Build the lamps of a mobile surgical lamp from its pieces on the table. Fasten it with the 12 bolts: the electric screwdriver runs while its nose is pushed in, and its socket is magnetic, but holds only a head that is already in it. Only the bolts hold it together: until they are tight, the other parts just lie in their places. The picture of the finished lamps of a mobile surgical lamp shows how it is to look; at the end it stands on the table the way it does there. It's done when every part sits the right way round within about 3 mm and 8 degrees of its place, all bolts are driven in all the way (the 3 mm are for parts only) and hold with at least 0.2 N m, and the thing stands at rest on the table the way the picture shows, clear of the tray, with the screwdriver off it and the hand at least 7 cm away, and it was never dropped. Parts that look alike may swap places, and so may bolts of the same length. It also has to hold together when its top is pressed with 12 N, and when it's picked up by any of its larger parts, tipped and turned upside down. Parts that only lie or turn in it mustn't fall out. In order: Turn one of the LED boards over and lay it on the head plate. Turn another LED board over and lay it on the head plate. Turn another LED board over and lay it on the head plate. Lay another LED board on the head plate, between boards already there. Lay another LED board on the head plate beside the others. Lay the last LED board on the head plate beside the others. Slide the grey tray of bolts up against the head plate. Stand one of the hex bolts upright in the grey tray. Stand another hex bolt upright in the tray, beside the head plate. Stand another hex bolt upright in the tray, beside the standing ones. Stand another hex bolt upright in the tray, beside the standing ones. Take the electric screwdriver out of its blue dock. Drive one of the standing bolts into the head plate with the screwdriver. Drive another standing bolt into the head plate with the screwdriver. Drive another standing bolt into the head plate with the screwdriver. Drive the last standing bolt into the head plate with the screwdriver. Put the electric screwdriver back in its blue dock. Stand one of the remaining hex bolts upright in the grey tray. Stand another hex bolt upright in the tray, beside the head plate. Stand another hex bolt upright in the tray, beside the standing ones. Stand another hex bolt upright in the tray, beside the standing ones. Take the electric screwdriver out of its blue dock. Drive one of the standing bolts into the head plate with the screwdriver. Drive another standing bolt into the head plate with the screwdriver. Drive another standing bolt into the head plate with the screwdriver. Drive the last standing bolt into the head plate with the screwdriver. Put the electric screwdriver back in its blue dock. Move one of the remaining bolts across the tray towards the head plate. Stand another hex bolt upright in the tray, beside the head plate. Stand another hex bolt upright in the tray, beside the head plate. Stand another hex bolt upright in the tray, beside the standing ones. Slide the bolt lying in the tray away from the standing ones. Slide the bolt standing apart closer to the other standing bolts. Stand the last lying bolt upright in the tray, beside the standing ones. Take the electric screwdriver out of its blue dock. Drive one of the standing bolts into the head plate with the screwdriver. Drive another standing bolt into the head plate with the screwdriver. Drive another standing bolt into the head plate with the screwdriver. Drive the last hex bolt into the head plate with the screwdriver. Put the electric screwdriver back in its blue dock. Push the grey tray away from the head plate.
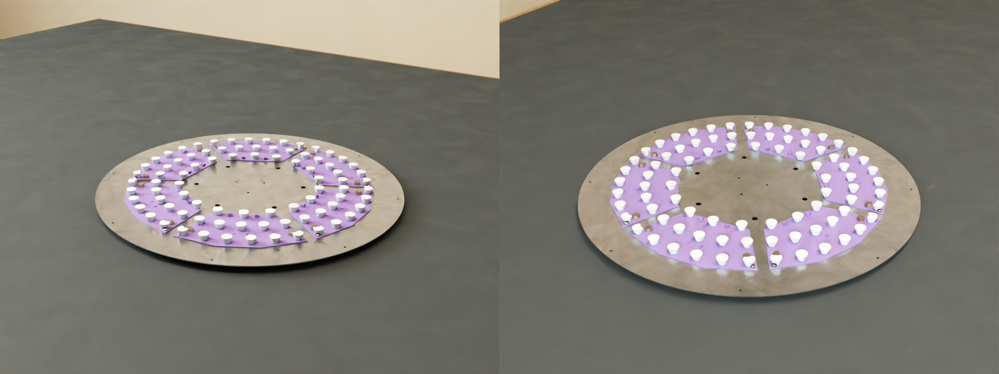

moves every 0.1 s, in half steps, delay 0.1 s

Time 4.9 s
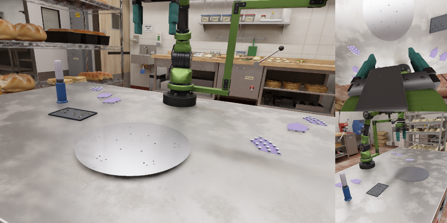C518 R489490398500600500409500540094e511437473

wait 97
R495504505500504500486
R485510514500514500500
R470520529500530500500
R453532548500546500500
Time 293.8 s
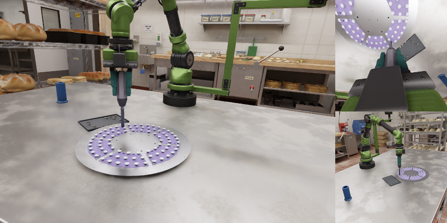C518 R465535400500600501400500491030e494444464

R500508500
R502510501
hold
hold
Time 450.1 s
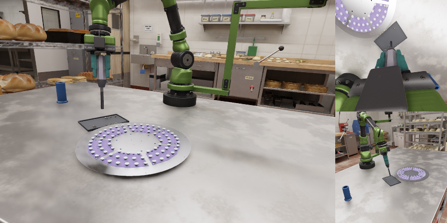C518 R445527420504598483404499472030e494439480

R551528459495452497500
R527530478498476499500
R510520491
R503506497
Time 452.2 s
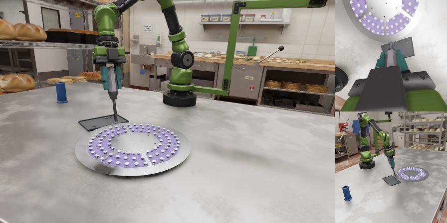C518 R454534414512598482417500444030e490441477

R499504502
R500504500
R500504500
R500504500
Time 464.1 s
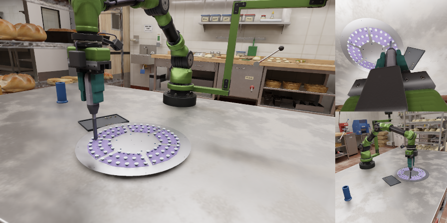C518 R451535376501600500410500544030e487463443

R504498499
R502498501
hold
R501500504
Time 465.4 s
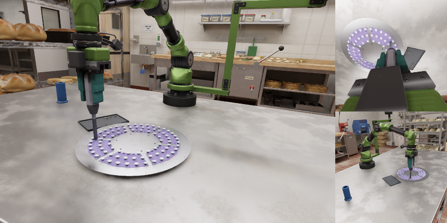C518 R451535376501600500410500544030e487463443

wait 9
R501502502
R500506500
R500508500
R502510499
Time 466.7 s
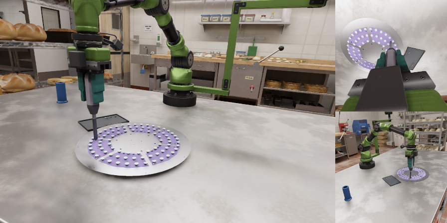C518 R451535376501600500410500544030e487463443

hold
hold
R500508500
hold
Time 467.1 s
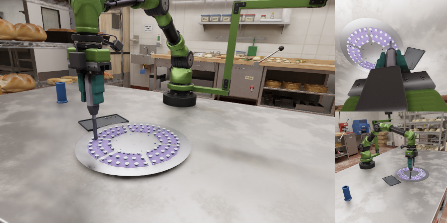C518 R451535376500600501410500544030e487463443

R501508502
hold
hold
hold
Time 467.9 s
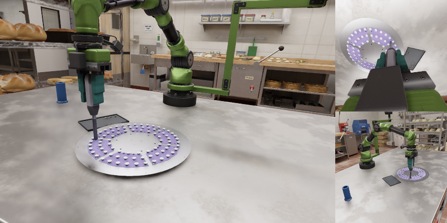C518 R451535376501600500410500544030e487463443

R502508501
R502508499
hold
hold
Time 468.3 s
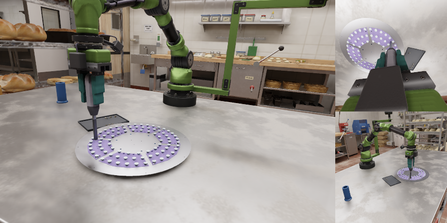C518 R451536376500600500410500544030e487463443

R500510500
hold
hold
hold
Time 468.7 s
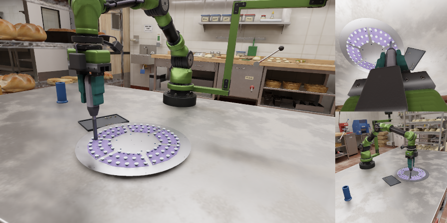C518 R451536376501600501410500544030e487463443

hold
hold
hold
hold
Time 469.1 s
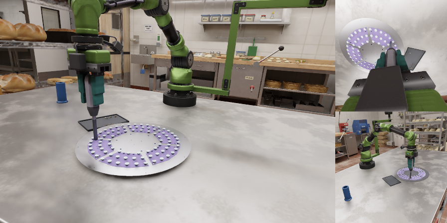C518 R451536376501600501410500544030e487463443

hold
hold
hold
hold
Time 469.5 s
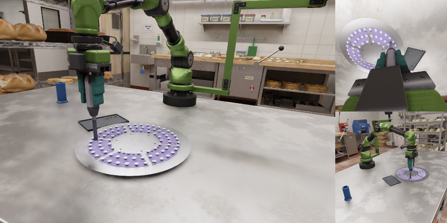C518 R451536376501600501410500544030e487463443

hold
R501508502
hold
hold
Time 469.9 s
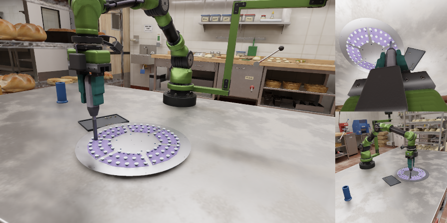C518 R451536376501600500410500544030e487463443

R500508500
hold
hold
hold
hold
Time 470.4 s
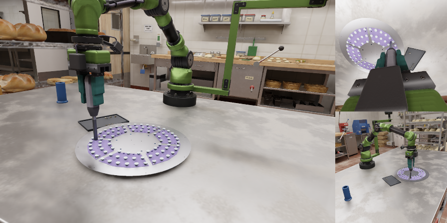C518 R451536376501600500410500544030e487463443

hold
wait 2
R500504500
R500480500
R498456501
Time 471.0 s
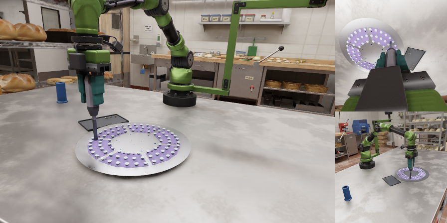C518 R451535376501600501410500544030e487463443

R498458501
hold
hold
hold
hold
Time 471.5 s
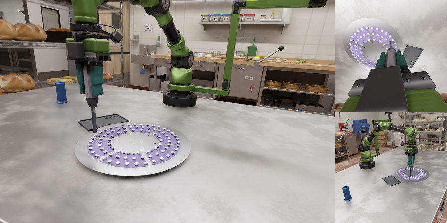C518 R450530376501600501410500544030e487462444

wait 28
R499498502500498500500
R498498517497484503500
R500498537493466504500
R502496562490446503500
R503494580488428501500
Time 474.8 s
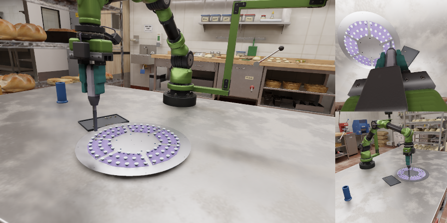C518 R450530382499600497404500527030e488457448

R504494590485418500500
R504496592485416498500
R505500590486418495500
R505504579488426493500
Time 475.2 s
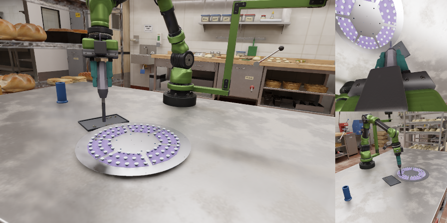C518 R451529404506599485408500461030e489443471

R505514550493450496500
R506522521498474499500
R505518505499490498500
hold
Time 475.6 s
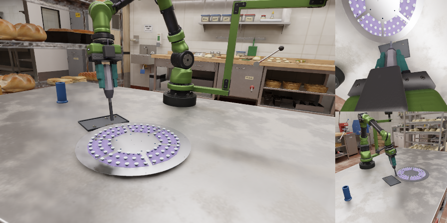C518 R452533411512598483421500439030e488442475

R498498501500500500500
hold
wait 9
R498500501
R497504505
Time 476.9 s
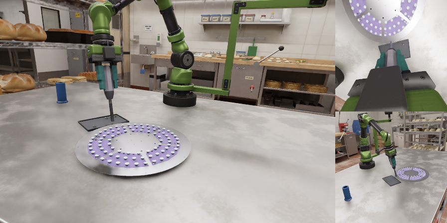C518 R452533411513598483421500439030e487442475

R496506507
R495506505
R497504503
R500504500
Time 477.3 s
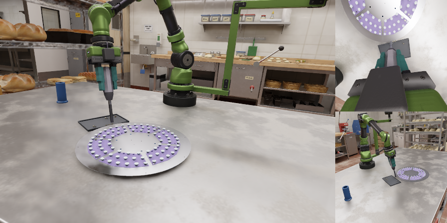C518 R451535412513598483421500439030e487443475

R502504499
R502504499
R500504500
R500498500
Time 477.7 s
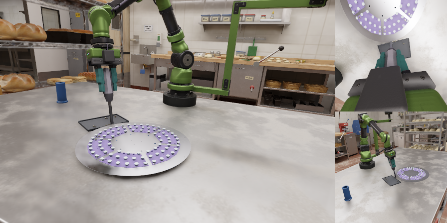C518 R451536412513598483421500439030e487443475

hold
hold
hold
hold
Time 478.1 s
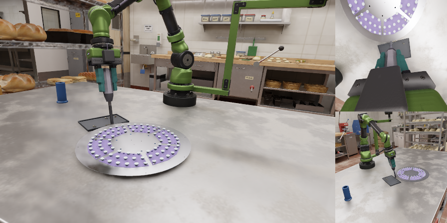C518 R451535412513598483421500439030e487443475

hold
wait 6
R501500502
R499502504
R499502504
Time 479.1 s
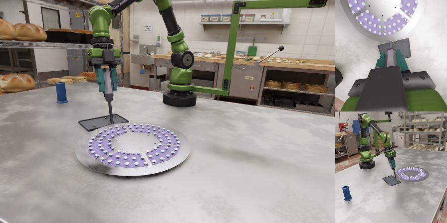C518 R451536412513598483421500439030e487443475

R502502501
hold
R503500497
hold
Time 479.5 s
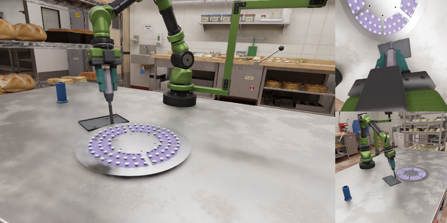C518 R451536412512598483421500439030e487442476

R499500496
R497500497
R496502499
R496502501
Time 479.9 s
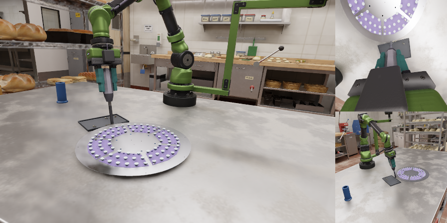C518 R451536412513598484421500439030e487443475

R497502503
R499500504
R503500503
R505502503
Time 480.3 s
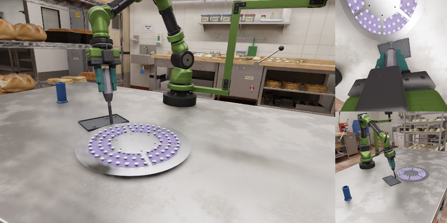C518 R451536412513598483421500439030e486443475

R504500501
R504500499
R501500498
R499500496
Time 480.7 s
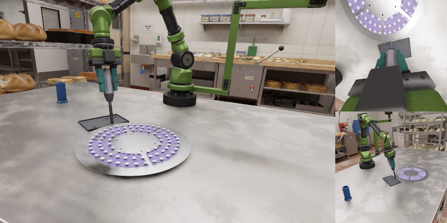C518 R451536412512598483421500439030e487442476

hold
hold
R500500500
hold
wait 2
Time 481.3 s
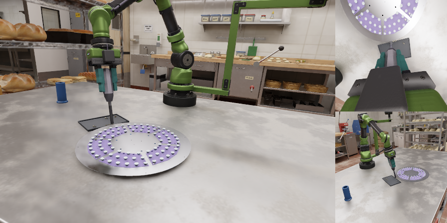C518 R451536412513598483421500439030e487443475

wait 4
R500506500
R500510500
R500510500
hold
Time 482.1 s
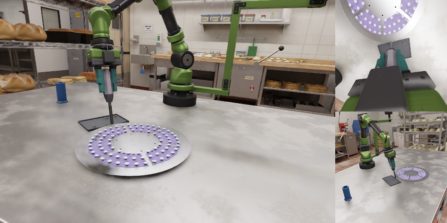C518 R451536412513598483421500439030e486443475

hold
R502504499
R501492502
R501476504
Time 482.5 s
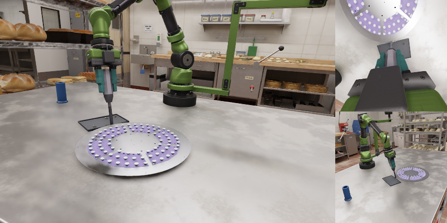C518 R451536412513598483421499439030e486443475

R503464497
R506468492
R506482492
R501492498
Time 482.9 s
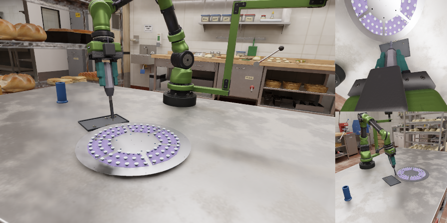C518 R452530411513598483421500439030e489442476

hold
hold
hold
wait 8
R501498496502498499500
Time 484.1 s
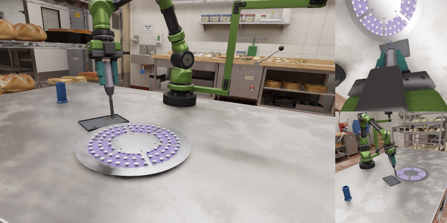C518 R452530411513598483421500439030e489441476

R504498482502490501500
R507498465503480503500
R514498443504468507500
R515496426505458509500
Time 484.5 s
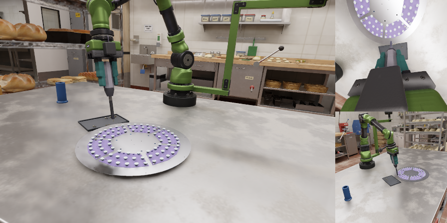C518 R453530406513598487428500431030e487443474

R516496415505452509500
R516496407503448510500
R518496404501448512500
R516496405501448512500
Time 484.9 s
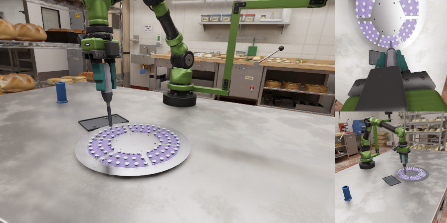C518 R457529387509599495458499409030e483451461

R516494405501448512500
R514494405499450513500
R513494411497452511500
R511496425496458509500
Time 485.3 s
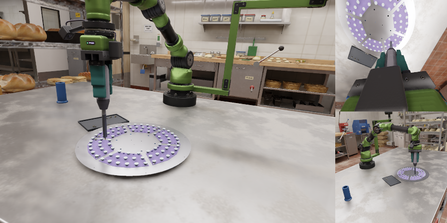C518 R461529366501600498496498400030e484464444

R505506449497474505500
R500516475499488502500
R497514490
hold
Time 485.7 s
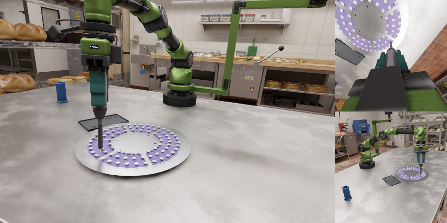C518 R462531357498600497513497401030e487477433

R499498498500500500500
R500496500
hold
hold
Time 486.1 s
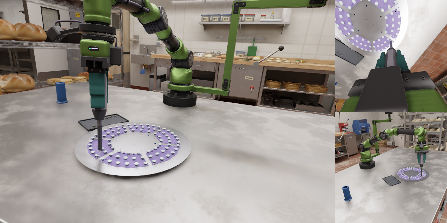C518 R462531357498600497514497401030e487478433

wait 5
R498502501
R496506501
R496508501
R498508501
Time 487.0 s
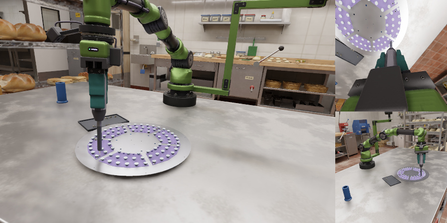C518 R461532357498600496513497401030e487478433

R500508500
R500506500
R498504501
hold
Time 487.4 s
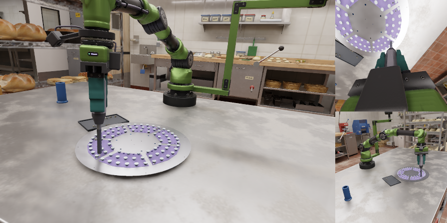C518 R461534357498600497513497401030e486478433

R500500500
R500502500
R500504500
R500504500
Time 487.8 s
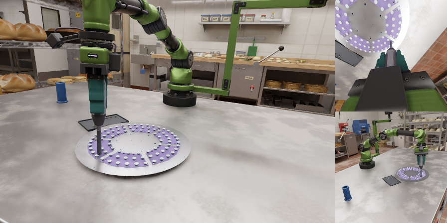C518 R461534357498600497513497401030e486478433

R500498500
hold
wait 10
R501500502
R503500503
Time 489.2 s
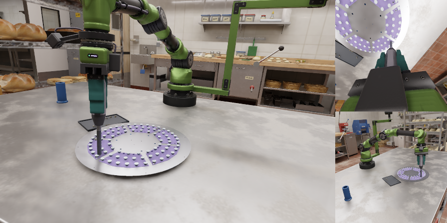C518 R461534357498600496513497401030e486478433

R501500504
R499500502
R498500501502500499500
R498500499
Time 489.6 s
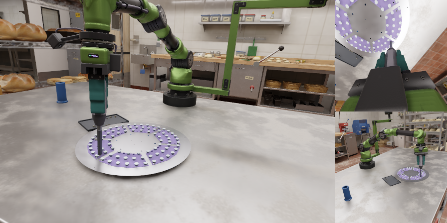C518 R461535358498600496513496401030e486476434

R499500498
R501500498
R504500499
R504500501
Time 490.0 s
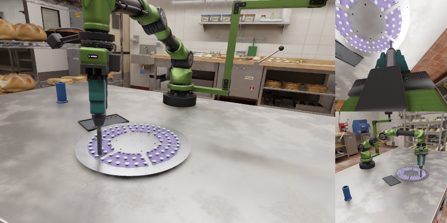C518 R461535357498600497513497401030e486478433

R503500503
R499500504
hold
R499500502
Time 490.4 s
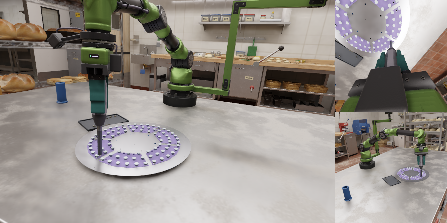C518 R461535357498600496514497401030e486477434

hold
hold
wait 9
R500500500
hold
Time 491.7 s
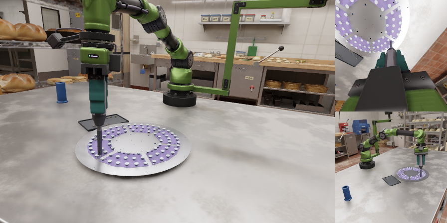C518 R461535357498600496513496401030e486477434

R500504500
R500508500
R500510500
hold
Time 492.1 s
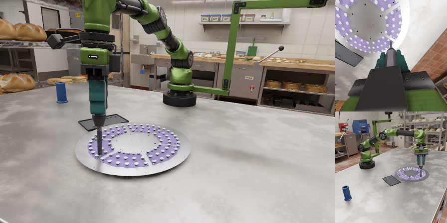C518 R461535357498600497513497401030e486478433

R498508501
R500510500
hold
hold
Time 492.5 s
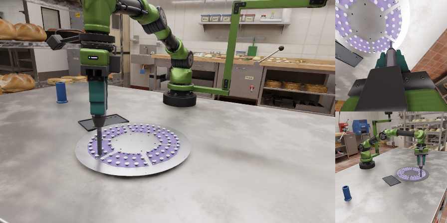C518 R461535357498600497513497401030e486478433

hold
hold
hold
hold
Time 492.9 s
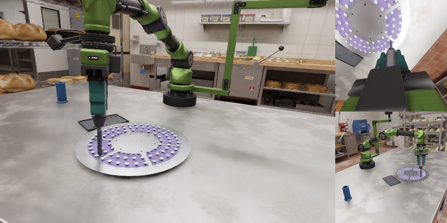C518 R461535357498600497513497401030e486478433

hold
R499510502
hold
hold
